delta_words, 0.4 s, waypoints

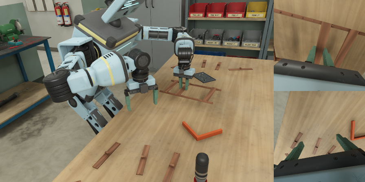R -14 502 817, 0 100 0, 95 0 32, 110. L 229 609 1153, 1 100 0, -83 1 55, 24. Base. Camera 674, -3 47 88, 100 7 0

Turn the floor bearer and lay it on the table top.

R right 0 L left 44 up 2 away 59 cw 35 close 24 B500500500
